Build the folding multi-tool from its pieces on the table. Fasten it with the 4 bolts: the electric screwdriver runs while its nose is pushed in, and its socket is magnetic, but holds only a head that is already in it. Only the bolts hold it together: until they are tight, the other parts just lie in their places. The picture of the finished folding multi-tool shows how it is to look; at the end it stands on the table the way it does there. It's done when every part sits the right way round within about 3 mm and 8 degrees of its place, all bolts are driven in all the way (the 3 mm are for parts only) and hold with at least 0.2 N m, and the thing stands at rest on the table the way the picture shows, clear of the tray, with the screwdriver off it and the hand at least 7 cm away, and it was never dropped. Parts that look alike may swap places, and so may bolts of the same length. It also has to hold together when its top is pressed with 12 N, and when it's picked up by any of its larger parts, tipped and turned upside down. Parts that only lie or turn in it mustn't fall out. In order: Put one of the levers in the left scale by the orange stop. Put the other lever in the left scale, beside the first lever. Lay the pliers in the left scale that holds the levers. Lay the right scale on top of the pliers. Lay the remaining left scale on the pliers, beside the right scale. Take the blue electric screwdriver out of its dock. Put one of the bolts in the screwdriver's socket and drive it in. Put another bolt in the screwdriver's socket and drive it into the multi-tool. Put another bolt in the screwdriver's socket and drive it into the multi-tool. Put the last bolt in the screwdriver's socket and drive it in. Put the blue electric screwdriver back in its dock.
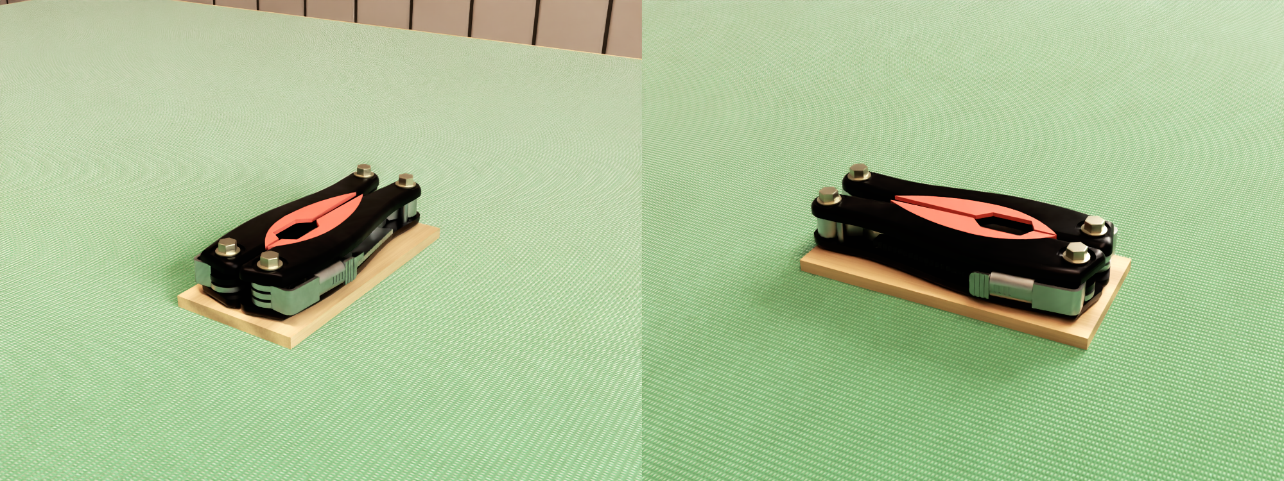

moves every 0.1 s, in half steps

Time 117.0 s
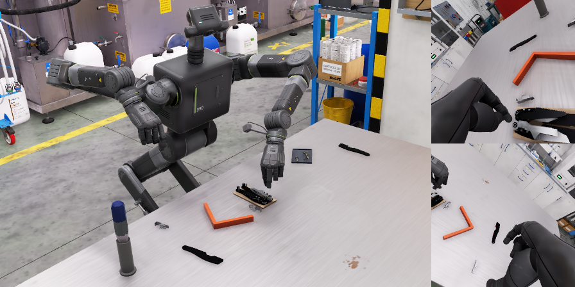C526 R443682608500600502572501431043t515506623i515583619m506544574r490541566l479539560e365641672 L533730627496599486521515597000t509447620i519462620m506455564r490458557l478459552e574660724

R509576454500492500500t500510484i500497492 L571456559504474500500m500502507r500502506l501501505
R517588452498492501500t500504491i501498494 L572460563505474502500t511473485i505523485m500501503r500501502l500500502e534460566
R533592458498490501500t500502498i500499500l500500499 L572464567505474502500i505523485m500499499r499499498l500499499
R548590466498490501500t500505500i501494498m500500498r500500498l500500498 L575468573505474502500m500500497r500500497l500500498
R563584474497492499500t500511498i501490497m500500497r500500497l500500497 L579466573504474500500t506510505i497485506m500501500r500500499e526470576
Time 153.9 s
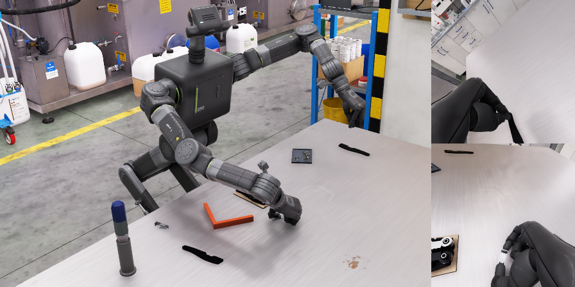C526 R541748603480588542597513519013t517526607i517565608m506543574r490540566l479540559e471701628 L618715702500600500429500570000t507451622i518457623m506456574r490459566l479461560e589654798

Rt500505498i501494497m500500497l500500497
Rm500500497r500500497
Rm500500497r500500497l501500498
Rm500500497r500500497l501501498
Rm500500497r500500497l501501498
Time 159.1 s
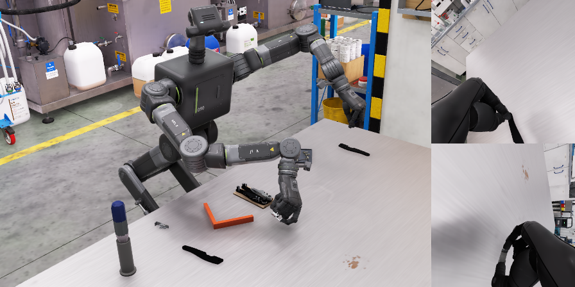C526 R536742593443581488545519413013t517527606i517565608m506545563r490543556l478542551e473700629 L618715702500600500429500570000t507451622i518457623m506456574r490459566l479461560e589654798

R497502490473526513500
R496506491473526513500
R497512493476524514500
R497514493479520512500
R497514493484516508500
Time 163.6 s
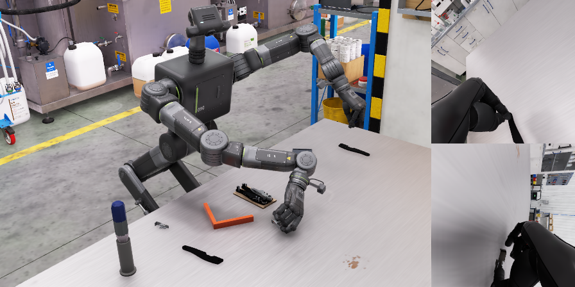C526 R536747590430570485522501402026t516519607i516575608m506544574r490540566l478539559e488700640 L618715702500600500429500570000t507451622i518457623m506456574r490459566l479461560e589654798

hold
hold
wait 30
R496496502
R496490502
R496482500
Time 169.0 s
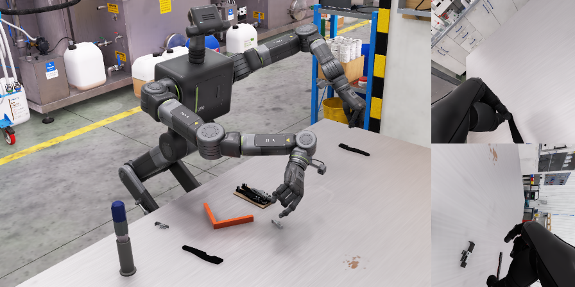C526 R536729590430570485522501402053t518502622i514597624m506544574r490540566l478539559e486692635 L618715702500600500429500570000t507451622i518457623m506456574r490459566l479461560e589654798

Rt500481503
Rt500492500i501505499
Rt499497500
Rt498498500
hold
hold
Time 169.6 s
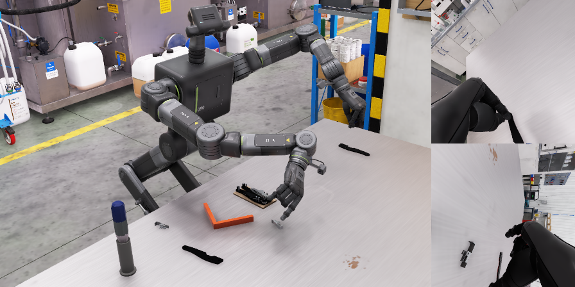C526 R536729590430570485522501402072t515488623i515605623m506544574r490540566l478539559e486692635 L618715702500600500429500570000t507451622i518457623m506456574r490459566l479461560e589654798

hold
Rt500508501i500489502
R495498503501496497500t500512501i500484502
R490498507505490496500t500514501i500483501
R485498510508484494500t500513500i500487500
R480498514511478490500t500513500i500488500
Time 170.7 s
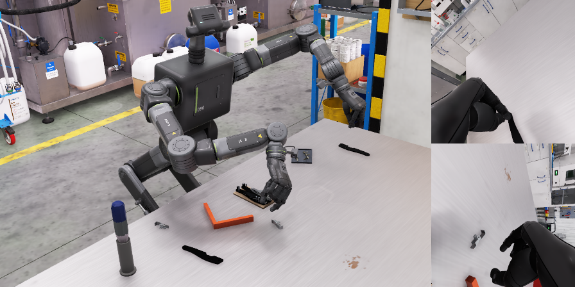C526 R529729596448582474556509418019t515521624i516567625m506544574r490540566l478539559e464697623 L618715702499600500429500570000t507451622i518457623m506456574r490459566l479461560e589654798

R474498519515466486500t500509500i500495500
R474500519515468486500t500505500i500499500
R474502519516468488500t500509498i501489497m500500499r500500499l500501499
R476504518516468488500t502521493i504476491m500500497r500500497l501501498
R481508516516466488500t503532487i506466484l501501497
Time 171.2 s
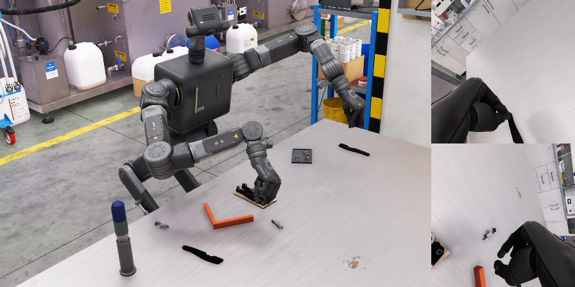C526 R524731601466590473578511439000t516538621i518549621m506544572r490540564l479540558e446699619 L618715702500600500429500570000t507451622i518457623m506456574r490459566l479461560e589654798

R487512511515466486500t503525489i504477488m500500497r500500497
R493512503515466486500t502518493i502486493m500500497r500500497l500500498
R499512494515468486500t500493503i497514505m500500503r500500502l500499503
R506510488516466488500r500500502l500499503
R510508484514466487500m500500502
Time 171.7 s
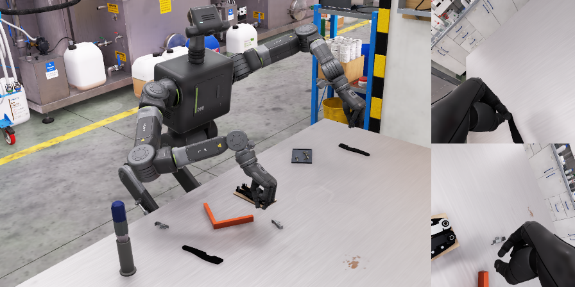C526 R524734600484596478594508466002t515534624i516558625m506544574r490540564l479539559e433701619 L618715702500600500429500570000t507451622i518457623m506456574r490459566l479461560e590654798

R514506482514466487500i499506501m500500501r500500502l500500501
R515504481515468486500l500500501
R516502479515468486500
R515504480515468486500
R516502477515466486500
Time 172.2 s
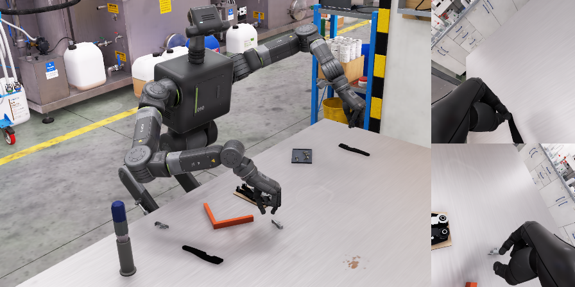C526 R529736595500599489600499495006t515532624i515562625m506544574r490540566l479539560e431702619 L618715702500600500429500570000t507451622i518457623m506456574r490459566l479461560e590654798

R516502477515466486500
R516502479514466487500e529502500
R515504481514468487500
R514506482512470488500
R511508486510476489500
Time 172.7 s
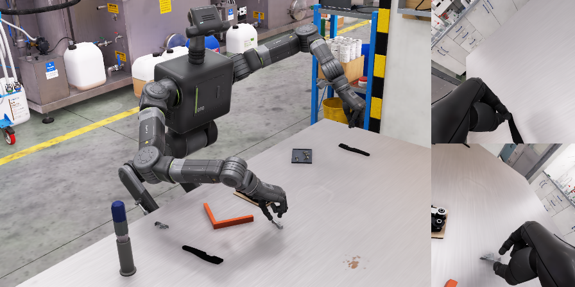C526 R534738590512599503597487522006t515532624i515562625m506544574r490540566l479539560e438703619 L618715702500600500429500570000t507451622i518457623m506456574r490459566l479461560e590655798

R508510489507482492500
R504508494503490496500
R501506497
R498502501500498500500
hold
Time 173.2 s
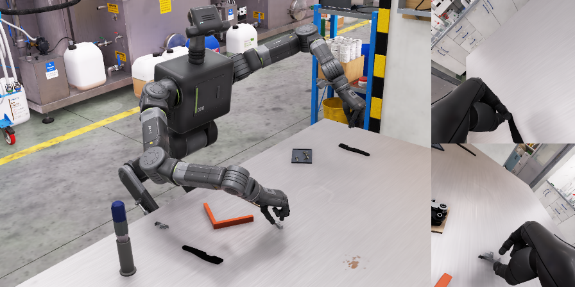C526 R535740589515599506595484528006t515532624i515562625m506544574r490540566l479539560e443704620 L618715702500600500429500570000t507451622i518457623m506456574r490459566l479461560e589655798

R498498501
hold
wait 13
R499502503
R501506502
R501512502
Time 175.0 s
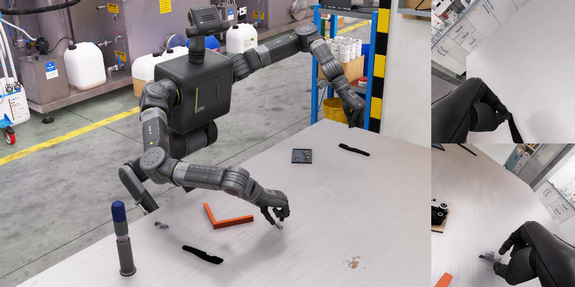C526 R535740589514599506595484528006t515532624i515562625m506544574r490540566l479539560e443704620 L618715702500600500429500570000t507451622i518457623m506456574r490459566l479461560e590655798

R501514502
R501516502499498498500
R501512502
R499508503
hold
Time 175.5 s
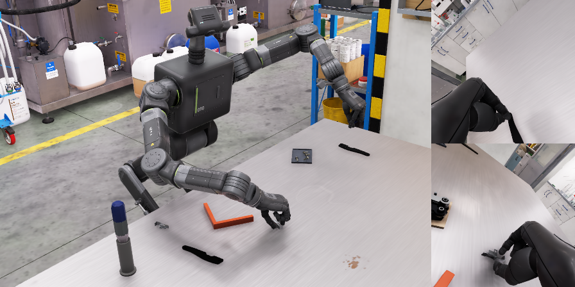C526 R535744589515599506594484529006t515532624i515562625m506544574r490540566l479539560e444706621 L618715702500600500429500570000t507451622i518457623m506456574r490459566l479461560e590655798

Rt500503500i500497500
Rt500505500i500495500
Ri501495500
Rt501505500i501495500 L498498501
Rt500504500i500495500
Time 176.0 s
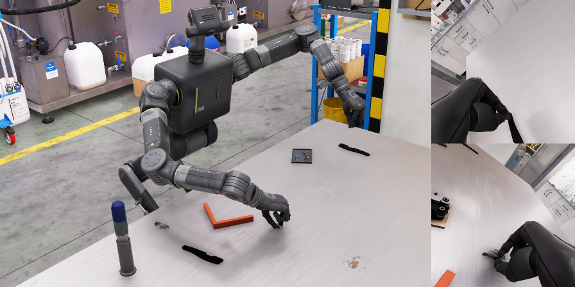C526 R535744589515599506594484529000t515537624i516556626m506544574r490540566l479539560e444706621 L618715702500600500429500570000t507451622i518457623m506456574r490459566l479461560e590655798

Rt500504500i500495500
Rt500504500i500495500
hold
Rt501504498i501494498r500500499
Rt501509496i501491496m500500497r500500497l500501498
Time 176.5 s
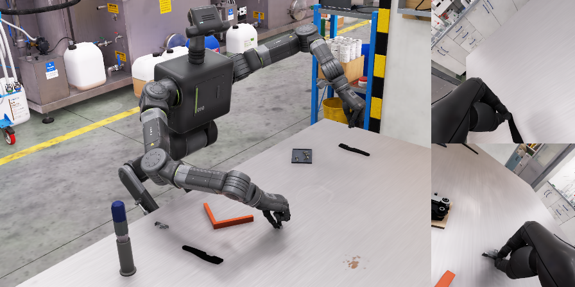C526 R535744589515599506594484529000t515538625i517551625m506544574r490540566l479539560e444706621 L618715702500600500429500570000t507451622i518457623m506456574r490459566l479461560e590655798

Rt502514495i502488495l501500497
Rt502515495i502490496m500500497r500500497
Rt502514495i502492496m500500497r500500497l501501497
Rm500500497r500500497l501500497
Rm500500497r500500497
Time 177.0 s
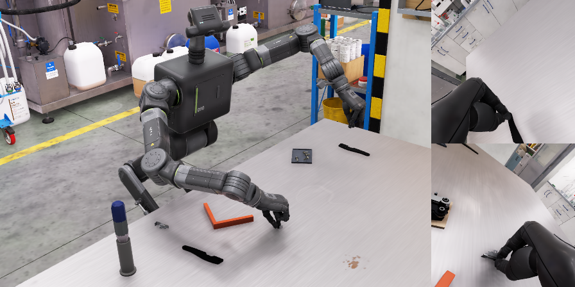C526 R535744589515599506594484529000t515538624i518549625m506544569r490540561l479540555e444706621 L618715702500600500429500570000t507451622i518457623m506456574r490459566l479461560e590655798

Rm500500497r500500497l500500498
Rm500500497l500500498
Rm500500497r500501498
Rt503514495m500500497l500501498
Rr499501498
Rm500501498r499501499
Rl500501499
Rr500502499
hold
Rt503514495l500501500
Ri500493496
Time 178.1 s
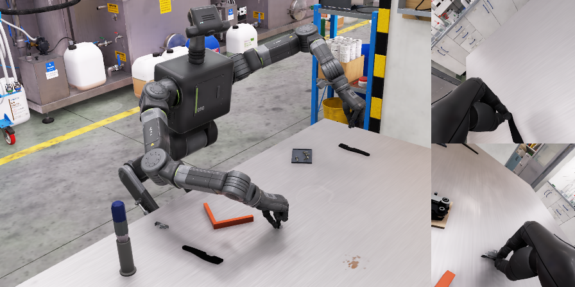C526 R535744589515599506594484529000t515538624i518549625m506545563r490543556l478541551e444706621 L618715702500600500429500570000t507451622i518457623m506456574r490459566l479461560e589655798

hold
Rt504514495
Ri501493497
hold
hold
hold
hold
hold
hold
hold
Rt504515495
hold
Ri501494497
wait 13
Rt505515494
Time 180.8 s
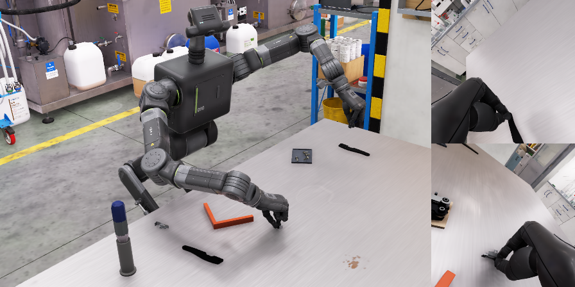C526 R535744589515599506594484529000t515538624i517549625m506545563r490543556l478542551e444706621 L618715702500600500429500570000t507451622i518457623m506456574r490459566l479461560e590655798

hold
R498498501
R500492500t504515495
R499482503
R494466512498498501500
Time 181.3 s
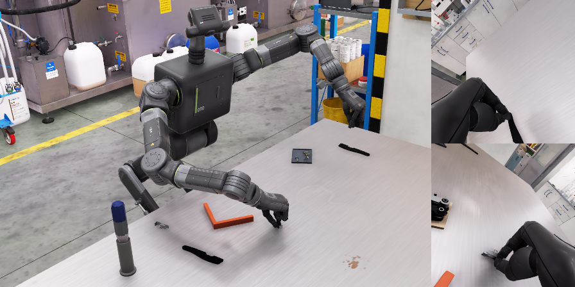C526 R535743589515599506594484529000t516538624i517549625m506545563r490543556l478542551e444706621 L618715702500600500429500570000t507451622i518457623m506456574r490459566l479461560e590655798

R488454526498494501500
R480448547499488503500
R476450569497484504500i501494497e463484493
R470458585495480504500
R465472594495478504500
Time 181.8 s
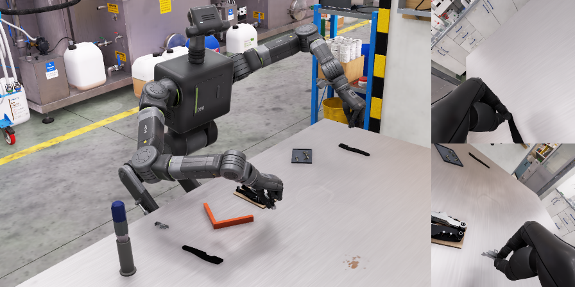C526 R531732602512599505591487539000t516538624i517549625m506545563r490543556l478542551e436702619 L618715702500600500429500570000t507451622i518457623m506456574r490459566l479461560e589654798

R465492592497480504500
R470508581497482504500
R479520559499486503500
R489526537499492503500
R493522519501496502500
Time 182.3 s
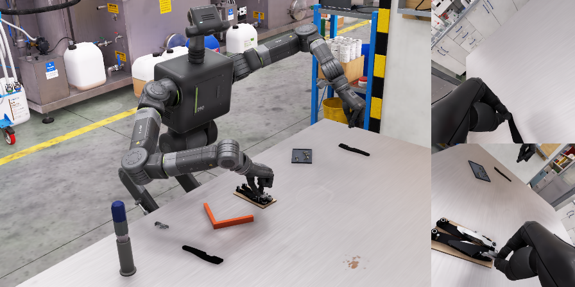C526 R524734620509600503585491552000t516538624i517549625m506545563r490543556l478542551e428705620 L618715702500600500429500570000t507451622i518457623m506456574r490459566l479461560e589654798

R497514508
hold
hold
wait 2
Rt503516494
hold
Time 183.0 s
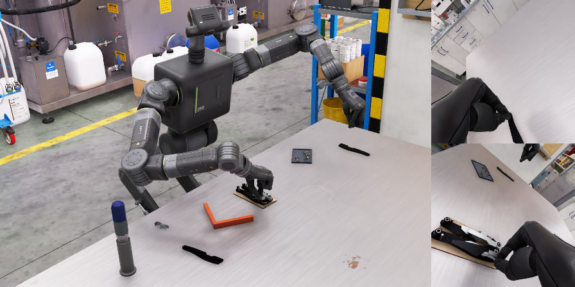C526 R524736620508600504585491552000t516538624i517549625m506545563r490543556l478542551e428705621 L618715702500600500429500570000t507451622i518457623m506456574r490459566l479461560e589654798

hold
hold
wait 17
Rt502516494
R498500501502496499500
R498502501503492501500
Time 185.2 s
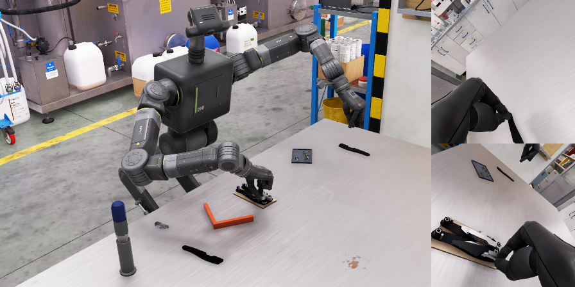C526 R524736620508600504584491553000t515539624i517550625m506545563r490543556l478542551e428705621 L618715702500600500429500570000t507451622i518457623m506456574r490459566l479461560e589654798

R498504501503488501500
R497502499504488500500t503515494
R497502499503492501500
hold
hold
